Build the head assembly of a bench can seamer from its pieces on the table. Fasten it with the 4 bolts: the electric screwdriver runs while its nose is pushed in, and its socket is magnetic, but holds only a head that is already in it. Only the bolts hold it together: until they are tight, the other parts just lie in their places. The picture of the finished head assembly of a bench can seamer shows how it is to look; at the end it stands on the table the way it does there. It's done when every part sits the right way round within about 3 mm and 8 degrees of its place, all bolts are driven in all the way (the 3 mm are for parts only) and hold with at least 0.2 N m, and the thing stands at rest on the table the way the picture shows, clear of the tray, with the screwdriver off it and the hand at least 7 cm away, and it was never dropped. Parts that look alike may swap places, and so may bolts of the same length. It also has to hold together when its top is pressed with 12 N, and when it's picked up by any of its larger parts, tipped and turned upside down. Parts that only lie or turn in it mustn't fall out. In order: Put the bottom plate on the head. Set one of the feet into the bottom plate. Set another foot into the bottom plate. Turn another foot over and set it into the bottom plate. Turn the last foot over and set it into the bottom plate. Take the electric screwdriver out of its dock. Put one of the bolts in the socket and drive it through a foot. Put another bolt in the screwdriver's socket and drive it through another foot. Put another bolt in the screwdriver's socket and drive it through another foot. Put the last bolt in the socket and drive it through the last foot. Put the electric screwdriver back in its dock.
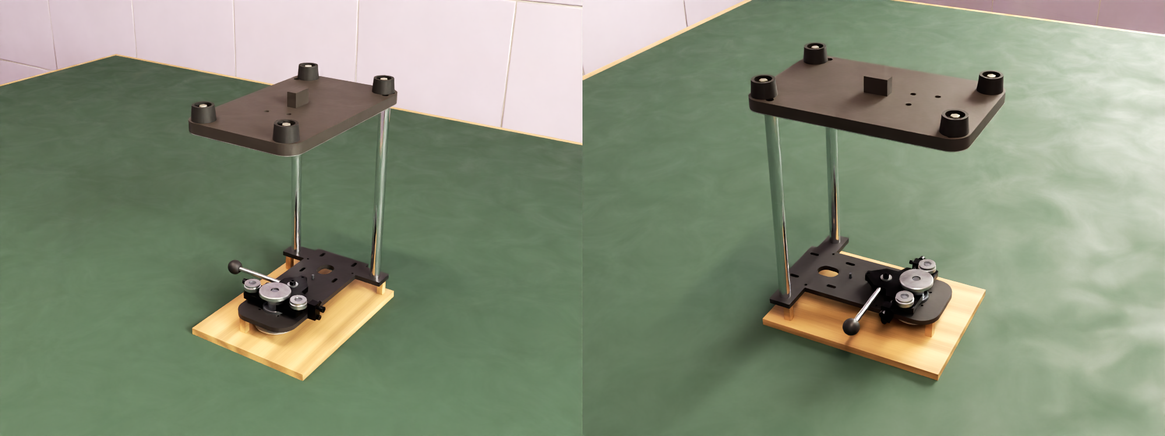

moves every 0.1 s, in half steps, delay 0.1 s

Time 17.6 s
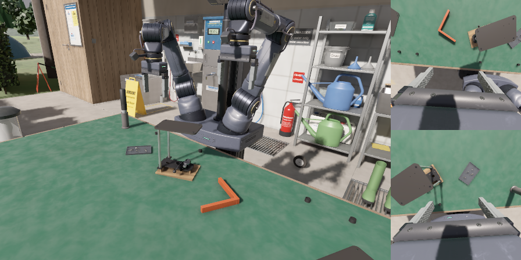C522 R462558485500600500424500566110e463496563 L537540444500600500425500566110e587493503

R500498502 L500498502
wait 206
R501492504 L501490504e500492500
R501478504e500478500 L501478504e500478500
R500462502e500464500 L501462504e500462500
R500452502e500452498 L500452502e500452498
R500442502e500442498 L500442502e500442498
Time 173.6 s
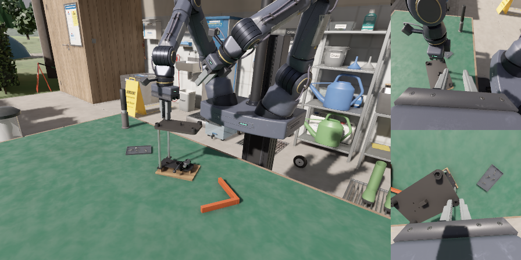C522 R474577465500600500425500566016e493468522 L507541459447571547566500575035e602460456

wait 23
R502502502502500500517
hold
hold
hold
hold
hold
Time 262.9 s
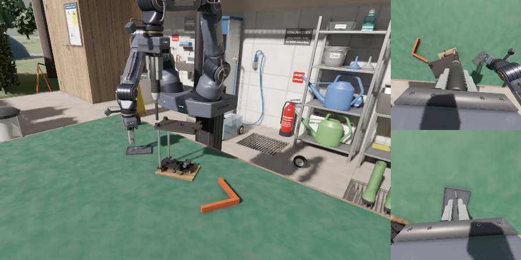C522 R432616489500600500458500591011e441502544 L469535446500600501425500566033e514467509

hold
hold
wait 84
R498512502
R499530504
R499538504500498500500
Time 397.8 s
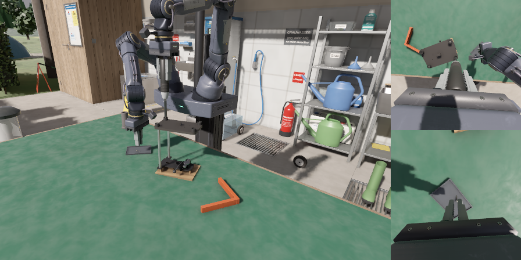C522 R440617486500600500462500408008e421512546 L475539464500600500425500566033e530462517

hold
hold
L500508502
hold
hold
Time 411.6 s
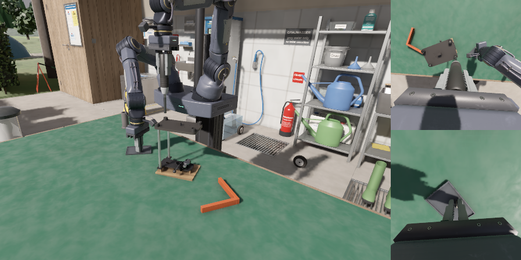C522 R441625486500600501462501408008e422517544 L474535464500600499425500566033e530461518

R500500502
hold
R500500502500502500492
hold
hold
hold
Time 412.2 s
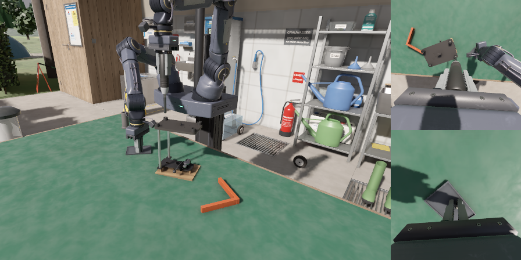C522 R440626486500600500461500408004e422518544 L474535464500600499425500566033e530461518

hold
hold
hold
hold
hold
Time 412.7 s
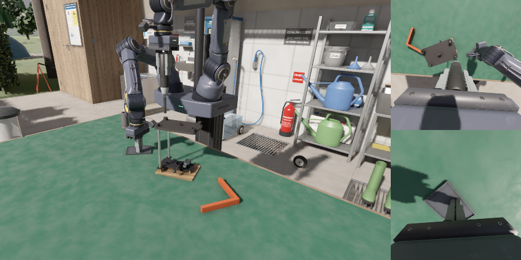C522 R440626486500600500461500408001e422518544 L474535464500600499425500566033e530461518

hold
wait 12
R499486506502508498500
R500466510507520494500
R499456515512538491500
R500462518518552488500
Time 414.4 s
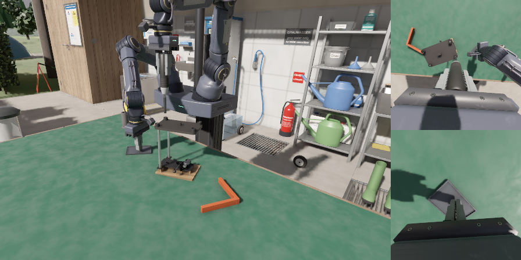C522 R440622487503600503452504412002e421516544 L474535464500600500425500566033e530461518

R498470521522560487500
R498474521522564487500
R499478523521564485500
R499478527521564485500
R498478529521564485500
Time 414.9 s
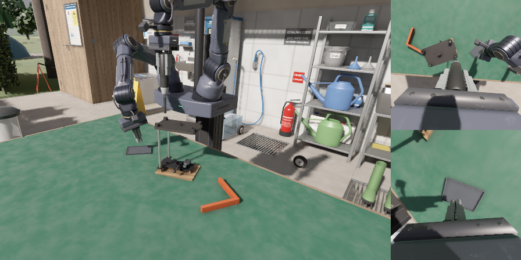C522 R440616491518597515418523448002e418515547 L474535464500600499425500566033e530461518

R498478529522562487500
R498480531521562485500
R500482531521564485500
R498484529521564485500 L499486513502500502500
R498486529521562485500 L493476524505500505500
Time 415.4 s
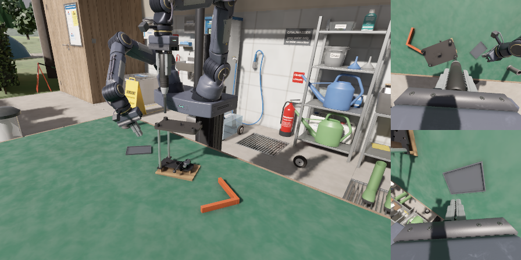C522 R440611499539590517408539506002e410512552 L474535464500600500425500566033e530461518

R496486529521564485500 L481482545511500514500
R497488527522562487500 L469504566516500519500
R497488525522562487500 L463524577519500523500
R495488526521564485500e463488540 L459536580522500526500
R493490524520562486500 L462542573524498526500
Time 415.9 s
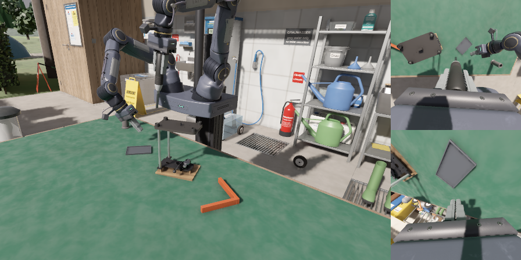C522 R439607506558581505437541566002e402508560 L467536479485598512427481565033e534460520

R493490524520562486500 L466548570524500526500
R495488524521564485500 L468558564524500528500
R493488526521564485500 L474564554524500528500
R493488526522562487500 L480570543524498526500
R493488526522562487500 L486570531521498524500
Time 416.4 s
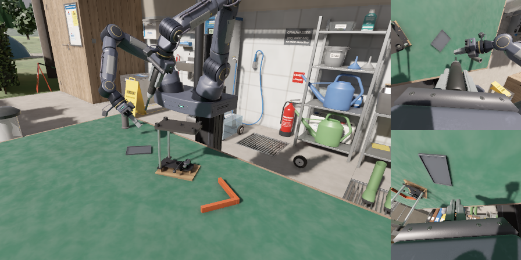C522 R438605511565575486484532593002e394503571 L459549493464588530434453559033e535461518

R493488524522562487500 L492560520516500519500
R491486524521564485500 L497550513513500516500
R492484522520562486500 L497530507508500509500
R494482520520560488500
R499480515516550490500
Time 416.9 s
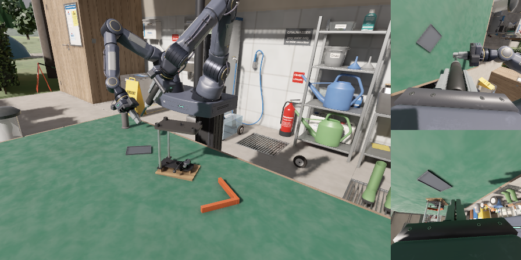C522 R435601517558572462546509589002e391496583 L456564498451577542442436550033e532466509

R504476509512538491500
R505482505507522494500 L502496502500500502500
R503490504
hold
hold
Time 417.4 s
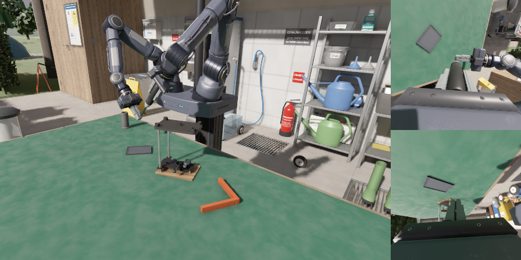C522 R436598519552573455566500576002e392491588 L457564498451576542443436550033e532466509

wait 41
R502496498
R502492491
R506488489
R506488491
R505488495
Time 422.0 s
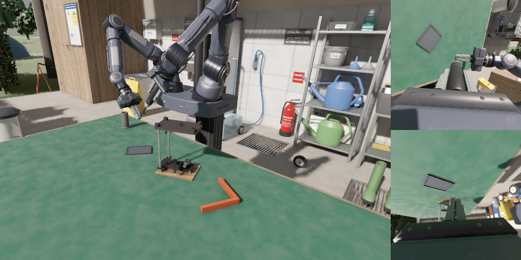C522 R436597517552573455565500576002e393490587 L457564498451576542442436550033e532466509

R504492497
R504494499
R504494499
hold
R504496501500500500500
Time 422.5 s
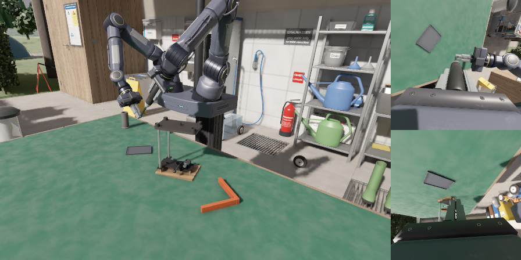C522 R437595516552573455565500576002e394489587 L457564498451576542443435550033e532466509

L500500502
hold
hold
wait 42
R504492499
R505490497
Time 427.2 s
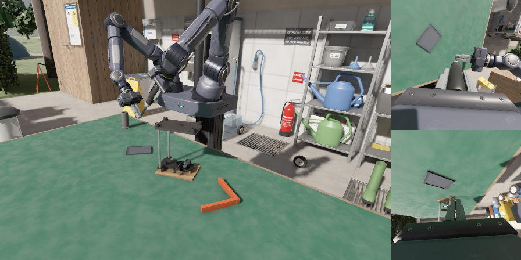C522 R437595516551573456565500576002e395489587 L457564498451576542443435550033e532466509

R505490497
R506492499
hold
hold
R500496502
R498500502
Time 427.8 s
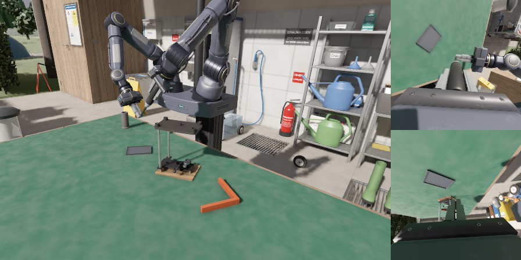C522 R437594515551573456566500576002e396488586 L457563498451576542443435550033e532466509

hold
hold
hold
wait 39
R502498502500500500515
R502498502500500500509
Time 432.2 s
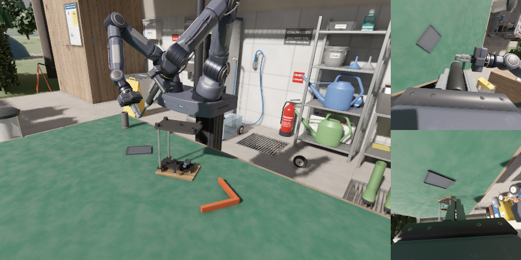C522 R437594516552573456565500576002e395488586 L457564498451576542443435550033e532466509

hold
hold
hold
hold
R499500504
R495500507
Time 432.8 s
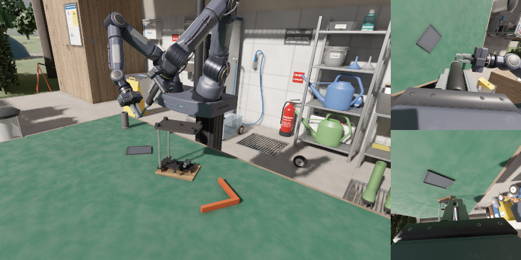C522 R437594515552573456565500576011e395488586 L456564498451576542442436550033e532466509

R492498510
R490492510
R490490510
hold
hold
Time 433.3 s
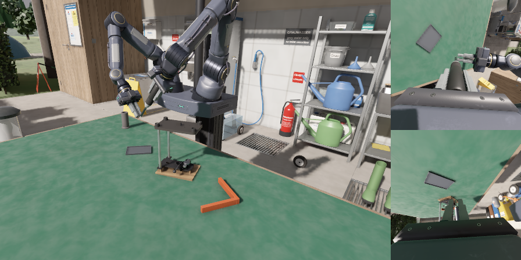C522 R435593517552573456565500576011e395487588 L456564498451576542442436550033e532466509

hold
hold
hold
hold
hold
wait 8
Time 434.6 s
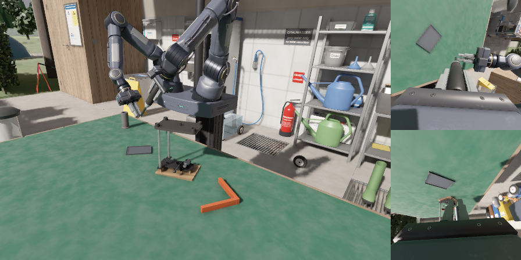C522 R435593517552573456565500576011e395487589 L456564498451576542442436550033e532466509

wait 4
L502494502
R485490517499494504500 L507476496
R465478536498484509500 L512450489
R447468558499472515500 L514424487
R433466573498462521500 L511410485
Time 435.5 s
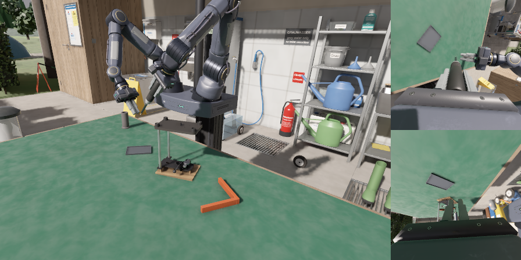C522 R430590522552575459560503580011e396484591 L458558497451577542442436550033e534465511

R425466583499454525500 L524410467500500500500
R421468584499452527500 L540422447497500496500
R419470582499452527500 L554440426492500489500
R419474582499452527500 L560454416484500481500
R417474583499452527500 L565464411479500476500
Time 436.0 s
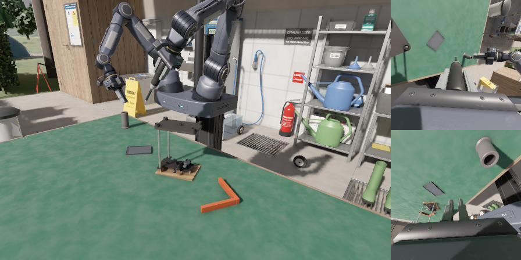C522 R411582542547585477522514597011e402474603 L467538484456581539439441553033e540462518

R419474582499452527500 L567468411476500472500
R417472584499452527500 L571470408476500472500
R417472584497452527500 L570474404476500472500
R419474584497452527500 L570476404476500474500
R416476587500452529500 L572478401476502472500
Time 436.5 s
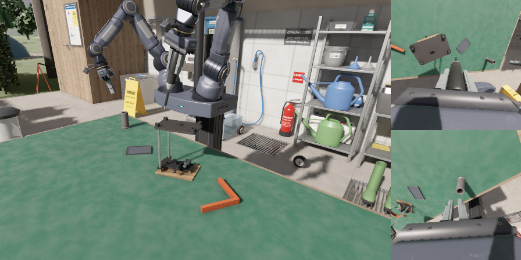C522 R392576561534594491482516597011e407469613 L483531462475594522429466562033e538463515

R417476583499454527500 L571482408476502472500
R416476579499454527500 L568488412476502474500
R416474579499454527500 L556500427481500479500
R419476574499456525500 L540512449489500488500
R435480560500464520500 L521514473494500493500
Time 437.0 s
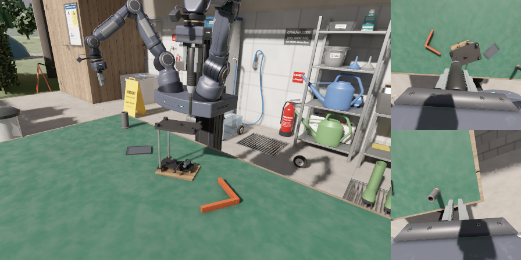C522 R368569584510599499438507578011e412466623 L501528438498600503425497566033e533466509

R450484547499472516500
R473490526500484510500 L500498500
hold
hold
hold
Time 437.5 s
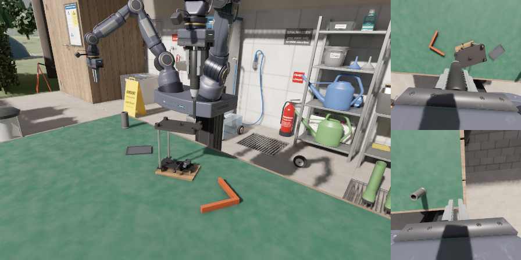C522 R358567592500600500425500566011e414465627 L503530436501600501425500566033e532467507

R502500502
hold
hold
R500498502
hold
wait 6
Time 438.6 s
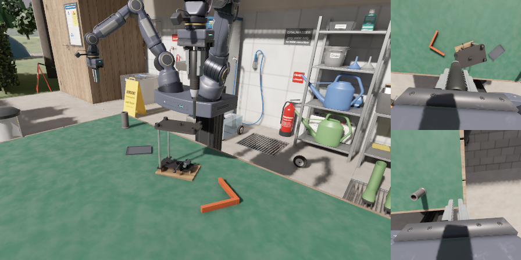C522 R358567592500600500425500566011e414465626 L502530436500600501425500566033e532467507

hold
hold
hold
hold
hold
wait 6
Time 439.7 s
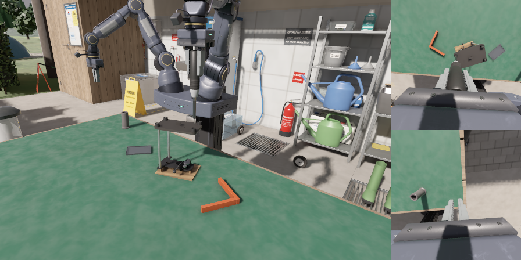C522 R358567592500600500425500566011e414465626 L502530436500600501425500566033e532467507

hold
hold
hold
hold
hold
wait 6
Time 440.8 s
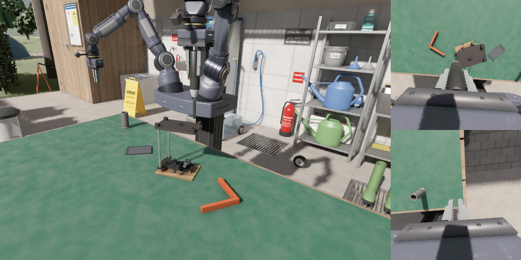C522 R358567592500600500425500566011e414465626 L502530436500600501425500566033e532467507

hold
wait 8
L500498502
L500502502
L500504502
L502504502
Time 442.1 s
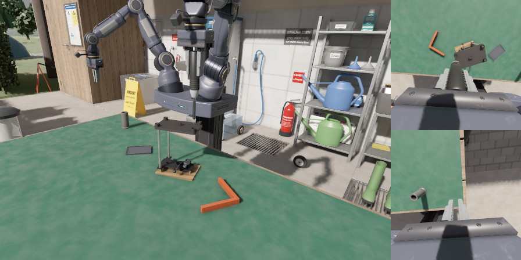C522 R358567592500600500425500566011e414465626 L502530436501600501425500566033e532467507

L502504502
L500504502
L500504502
L501504504
L503504504
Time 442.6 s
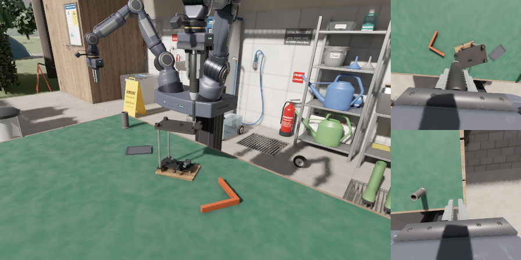C522 R358567592500600500425500566011e414465626 L502532435500600501425500566033e532467507

L502502502
L500502500
L500504502
L500504502
L502502502
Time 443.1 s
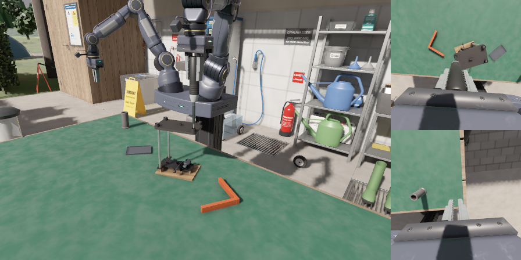C522 R358567592500600500425500566011e414465626 L502534435500600501425500566033e532467507

L500504502
L500504502
L500504502
L502504502
L502504502
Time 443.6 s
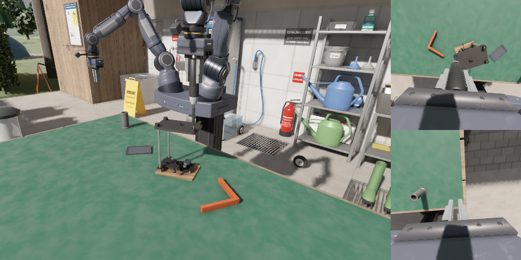C522 R358567592500600500425500566011e414465626 L502536435501600501425500566033e532467507

L500504502
L500502502
L500502502
L502504502
L503504504
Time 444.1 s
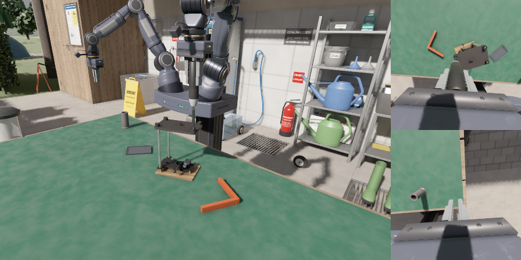C522 R358567592500600500425500566011e414465626 L502538435501600501425500566033e532467506

L500496502
hold
hold
hold
hold
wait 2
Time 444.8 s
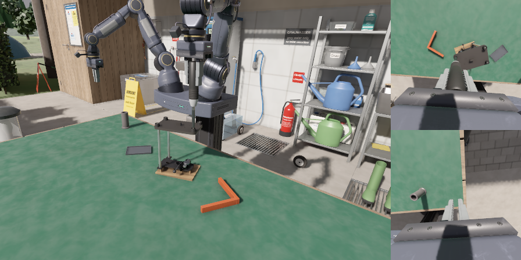C522 R358567592500600500425500566011e414465626 L502538435501600501425500566033e532467506

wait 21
L502500502
L502508502
L502514502
L502516502
L502510502
hold
L502506502
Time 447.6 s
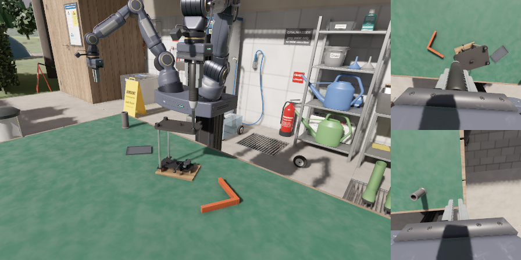C522 R358567592500600500425500566011e413465626 L502539435500600501425500566033e532467506

L502508502
hold
hold
hold
L500508502
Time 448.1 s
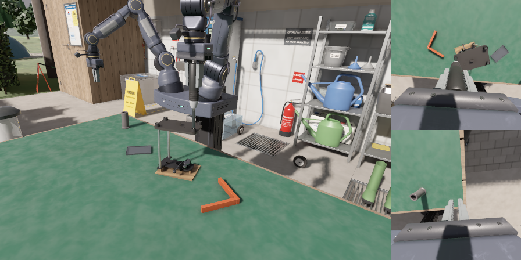C522 R358567592500600500425500566011e413465626 L502539435501600501425500566033e532468506

hold
hold
L502510502
hold
L503508504
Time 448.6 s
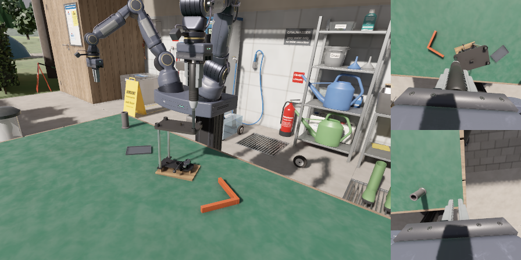C522 R358567592500600500425500566011e413465626 L502539435501600501425500566033e531468506

hold
hold
L500508502
hold
hold
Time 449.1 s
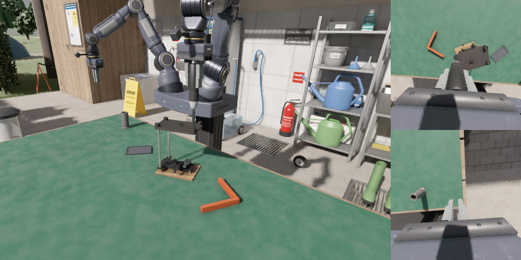C522 R358567592500600500425500566011e413465626 L502539435501600501425500566033e532468506

L502510502
hold
hold
hold
hold
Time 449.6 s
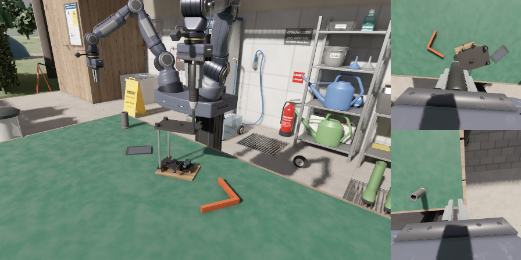C522 R358567592500600500425500566011e413465626 L502540435501600501425500566033e531468506

hold
hold
hold
hold
L500510502
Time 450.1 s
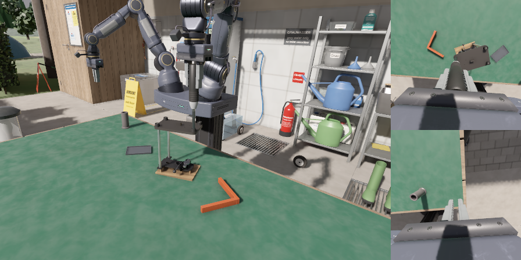C522 R358567592500600500425500566011e413465626 L502540435501600501425500566033e531468506

hold
hold
hold
hold
hold
